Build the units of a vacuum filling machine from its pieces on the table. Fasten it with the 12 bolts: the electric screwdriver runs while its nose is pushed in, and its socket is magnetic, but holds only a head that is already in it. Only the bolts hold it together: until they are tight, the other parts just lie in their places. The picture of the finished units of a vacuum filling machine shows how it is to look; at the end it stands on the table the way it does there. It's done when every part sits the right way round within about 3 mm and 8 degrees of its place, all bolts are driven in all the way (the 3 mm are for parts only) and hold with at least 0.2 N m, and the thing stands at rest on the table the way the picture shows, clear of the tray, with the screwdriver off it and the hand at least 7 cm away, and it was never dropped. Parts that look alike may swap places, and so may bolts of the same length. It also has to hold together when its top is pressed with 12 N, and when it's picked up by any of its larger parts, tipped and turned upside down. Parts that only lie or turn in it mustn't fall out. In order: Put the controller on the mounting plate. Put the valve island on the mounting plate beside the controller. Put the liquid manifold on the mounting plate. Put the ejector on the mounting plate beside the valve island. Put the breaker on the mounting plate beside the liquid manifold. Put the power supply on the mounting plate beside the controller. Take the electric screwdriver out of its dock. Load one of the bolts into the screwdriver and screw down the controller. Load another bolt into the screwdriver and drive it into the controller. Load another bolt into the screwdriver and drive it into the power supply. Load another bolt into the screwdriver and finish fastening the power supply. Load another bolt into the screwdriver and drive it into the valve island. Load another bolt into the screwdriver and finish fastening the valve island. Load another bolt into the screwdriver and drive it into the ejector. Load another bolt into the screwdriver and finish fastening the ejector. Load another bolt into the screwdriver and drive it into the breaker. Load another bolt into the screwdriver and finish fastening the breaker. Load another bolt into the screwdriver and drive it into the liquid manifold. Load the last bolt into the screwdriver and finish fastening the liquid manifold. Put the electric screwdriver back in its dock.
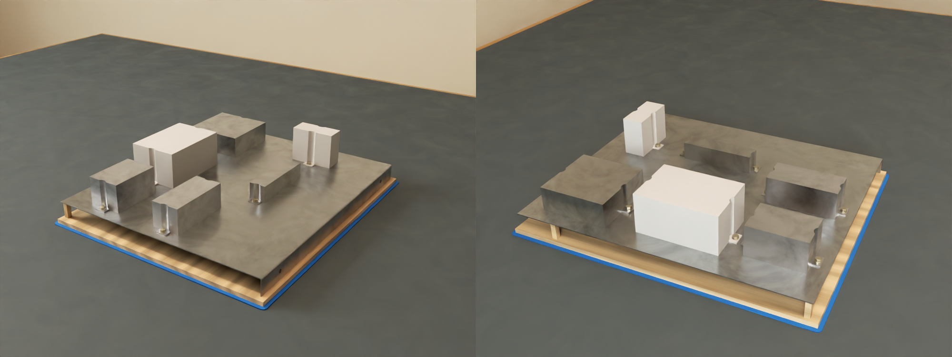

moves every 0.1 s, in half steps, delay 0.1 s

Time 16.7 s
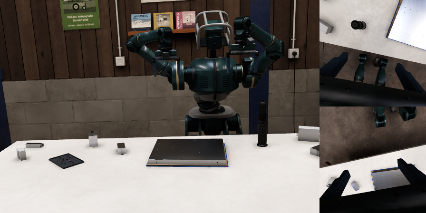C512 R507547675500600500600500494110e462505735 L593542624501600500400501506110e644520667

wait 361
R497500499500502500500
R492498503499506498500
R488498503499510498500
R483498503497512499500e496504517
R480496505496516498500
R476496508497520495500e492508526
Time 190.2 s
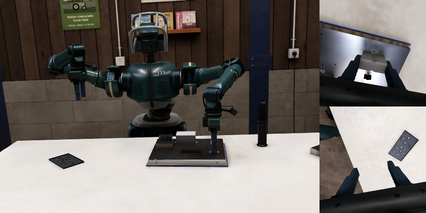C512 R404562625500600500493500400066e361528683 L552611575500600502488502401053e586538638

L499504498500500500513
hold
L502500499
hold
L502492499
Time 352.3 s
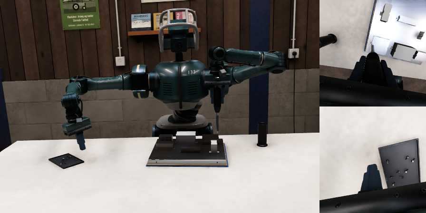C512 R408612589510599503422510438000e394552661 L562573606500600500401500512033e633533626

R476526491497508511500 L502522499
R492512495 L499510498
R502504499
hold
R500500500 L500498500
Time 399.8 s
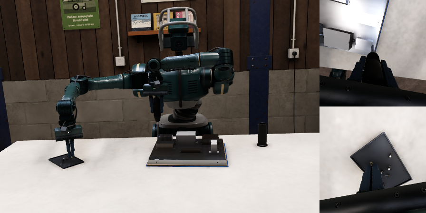C512 R398617583501600501406501466002e396551657 L493582615501600500401501513033e568524609

L498476501
R500500500 L498486501
L498492501
hold
hold
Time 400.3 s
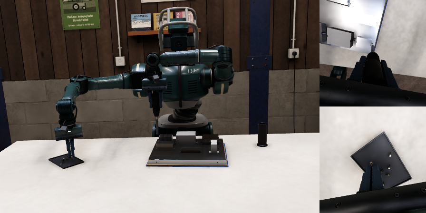C512 R399617583501600501406501466002e396551657 L492575615501600500401501513033e567522610

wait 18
R502500499
R514498503501494494500 L500490500
R531494509502486487500 L501478497500498500500
R556488515501474476500 L503458489500492500500
R578484520501464467500 L504440479500488500500
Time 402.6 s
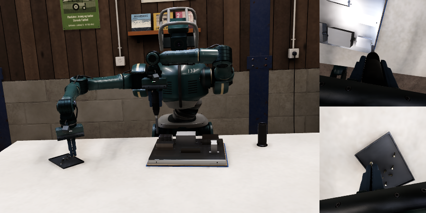C512 R402616584505600502408505461002e396551657 L492573615501600500401501512033e567521610

R592482523499458461500 L503426467500482500500
R598480522497458457500 L503424458500476500500
R601480520494458457500e499502503 L503430458500476500500e495470519
R604480520492458456500 L503438463498478501500
R603478519486460455500 L503462475498484501500
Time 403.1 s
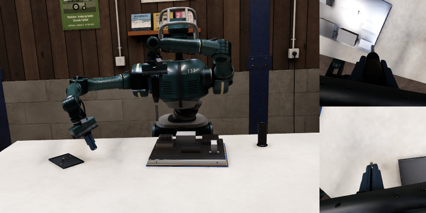C512 R425612589537593508435532431002e395553659 L493556607501600501400501495033e567514614

R603478519483462454500 L500486486500490500500
R601478520481466453500 L499500494500494500500
R601478522481466453500 L499502498
R596478523478468453500
R595476521475472452500
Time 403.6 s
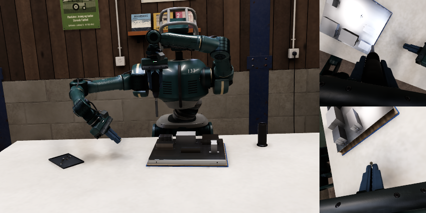C512 R452606594568572513478538410002e395557659 L493551603501600500401501486033e566512615

R596474523472474451500e504518495
R596470523471476452500
R597468520469480453500
R594470519471484457500
R578476515477490467500
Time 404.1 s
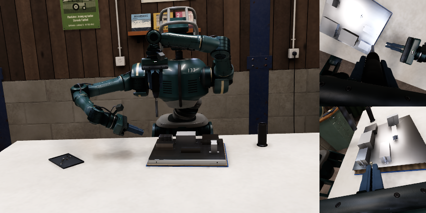C512 R478599600589541517512514402002e396563657 L494551603501600500401501486033e566512615

R558484511485494479500
R536492506493496488500 L500498500
R518498503
hold
hold
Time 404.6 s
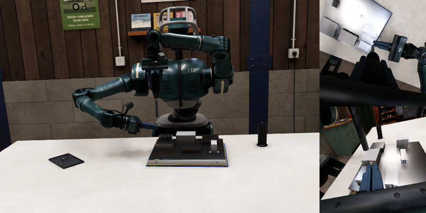C512 R492596602595526519520499402002e399568654 L494551603501600500401501486033e566512615

hold
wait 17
R501498502
R501494502
R501486502498498501500
R500476500e498484497
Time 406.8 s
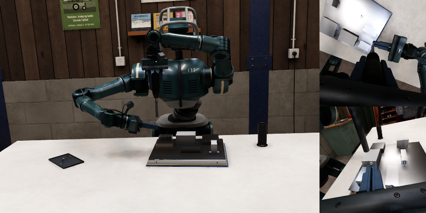C512 R492595602595527519520499402002e399567654 L494551603501600500401501486033e566512615

R500470500500496500500
R498474501
R498480501
R499484503
R501488502500502500500
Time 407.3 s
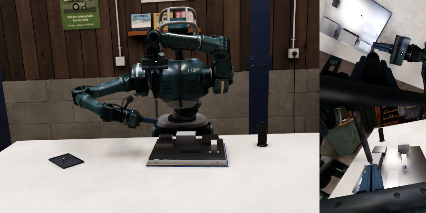C512 R492589603594527521522499402002e399565653 L494551603501600500401501486033e566512615

R500494500500506500500
R500496500500510500500
R500500500500512500500
R500500500500512500500
R500500500500508500500
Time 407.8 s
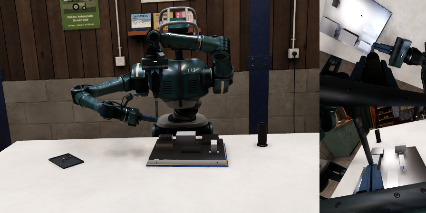C512 R492587603595527515516499401002e397564656 L494551603501600500401501486033e566512615

hold
R500498500500496500500
R499498498500490500500
R502498499500486500500
R500500500500488500500
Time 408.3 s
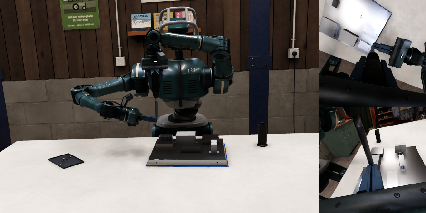C512 R492587603595527516517499401002e397564656 L493551603501600500401501486033e566512615

R500500500499492498500
R500500500499496498500
R501500502500498500500
hold
hold
hold
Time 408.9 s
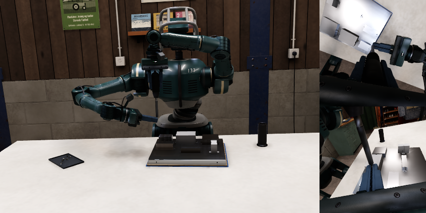C512 R492587603594527521522499402002e398564653 L494551603501600500401501486033e566512615

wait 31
R500500500500500500514
R500500500500500500507
hold
hold
hold
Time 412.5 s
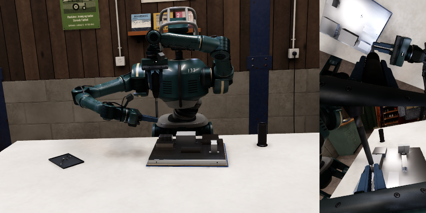C512 R492587603594527521522499402008e398564653 L493551603501600500401501486033e566512615

hold
R497504499503500501500 L501496502
R493512497505502504500 L501490502500502500500
R481520495514506510500 L510494505500506500500
R463524493527512521500 L525508513500510500500
R446524493539516530500 L540530520500516500500
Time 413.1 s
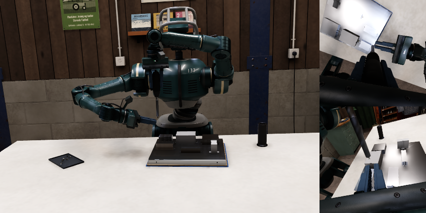C512 R489590602593530520519507402008e398564653 L495551604501600500401501489033e567512615

R436520492545520535500 L548550524500520500500
R431518491546524537503 L550562528502522499500
R428518490546528537503 L549564531502522499500
R429518492546530537503e492472514 L542564526502520499500
R429520492546532537497 L533562519500514500500
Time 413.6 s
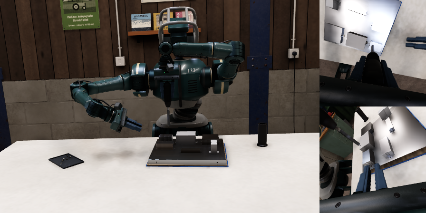C512 R473595600585549518493545411011e396558658 L506564610501600500400501505033e581517610

R428520493544536536500 L522556512500508500500
R426522494541538536500 L509546506
R426520494538540535500 L501532502
R429522492538540535500 L500516500
R431520491535544535500 L500504500
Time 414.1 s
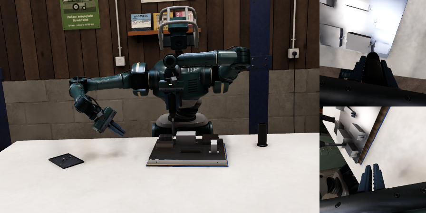C512 R452600599570570515445566448005e394553662 L511578613501600500401501512033e586524607

R433518490533546534504 L500500500
R432516493531548535504
R432514493528548534500
R429514492525550534497
R426514491524554532500
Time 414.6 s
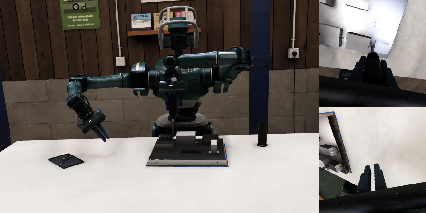C512 R436604597553584512416554492009e393551663 L511579613501600500401501512033e586524607

R425518492522554531495e499488506
R425518492519554531500
R426518491514556531500
R426516491512558530500
R425512490509558530500
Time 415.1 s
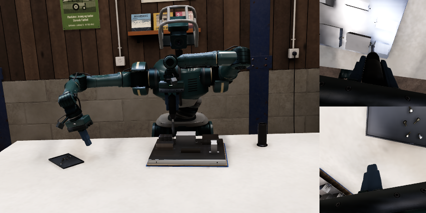C512 R414609594530595506416523550000e393549665 L511579613501600500401501512033e586524607

R426512491508558528500
R428514490505560527500
R430516489502558527500
R440520490500548523500
R455526495499536517500
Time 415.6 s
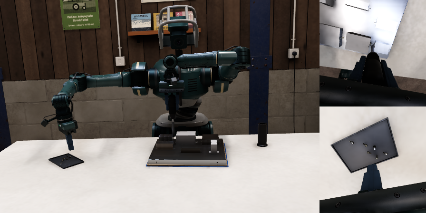C512 R397612592509600502447504585000e393549665 L511579613501600500401501512033e586524607

R473526498499522510500
R487518498500510504500
R497508499
hold
hold
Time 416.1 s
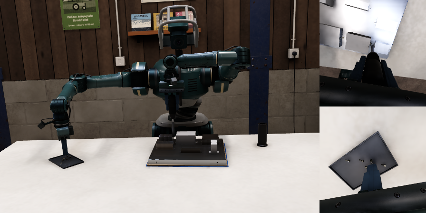C512 R391617591501600501464500593000e393550664 L511579613501600500401501512033e586524607

R500500500
hold
hold
hold
hold
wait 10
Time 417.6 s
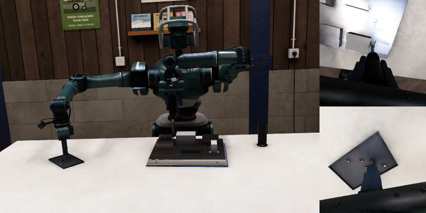C512 R391617591501600501463500593000e393550664 L511579613501600500401501512033e586524607

hold
hold
hold
hold
hold
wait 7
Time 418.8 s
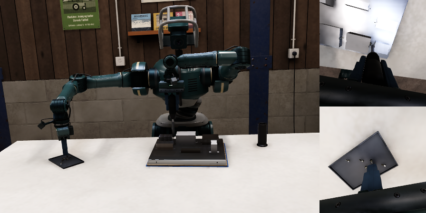C512 R391617591501600501463500593000e393550664 L511579613501600500401501512033e586524607

hold
hold
hold
hold
hold
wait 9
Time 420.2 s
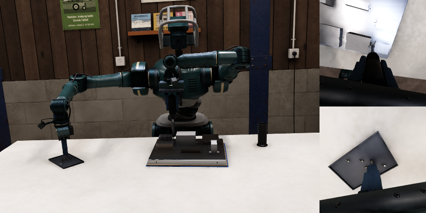C512 R391617591501600501463500593000e393550664 L511579613501600500401501512033e586524607

hold
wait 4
R497502499 L498500501
R493504497 L497502499
R490508495500502500500 L497506499
R490512495 L498508501
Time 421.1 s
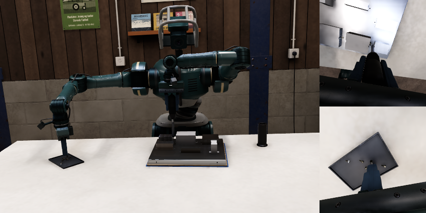C512 R390618591501600501463500593000e393550664 L511579613501600500401501512033e586524607

R493512497 L497510502
R497510499 L497510502
R497506499 L498508501
R497506499 L500508500
L500506500
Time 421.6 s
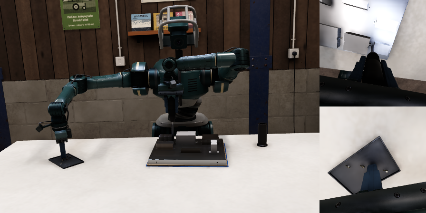C512 R388620590501600501464500593000e394551662 L510582613501600500401501512033e585525606

L499506498
L497506499
R497504499 L498510501
R491504496 L498512501
R485504495 L500512500
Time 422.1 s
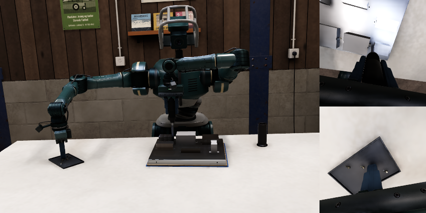C512 R388621590501600500464500593000e394551662 L510583613501600500401501512033e585526606

R483504496 L499508498
R483504496 L499510498
R485504498 L500510500
R487504498 L500510500
R490504499
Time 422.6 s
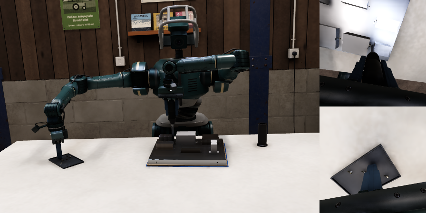C512 R384621589501600500464500593000e394551660 L510585613501600500401501512033e585526606

hold
R497498499
R500492500498500501514
R508486502498502501509
R515484505
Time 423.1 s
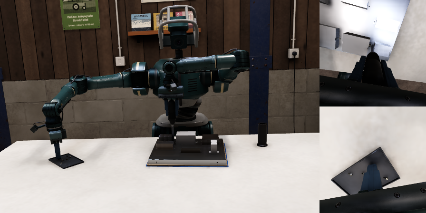C512 R383620588501600500464500593000e394551661 L510585613501600500401501512033e585527606

R516486507
R515492505500502500500
hold
hold
R500500500
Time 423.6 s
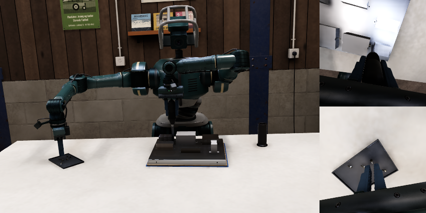C512 R387617590501600500466501594008e393550663 L510585613501600500401501512033e585527606

hold
hold
hold
hold
hold
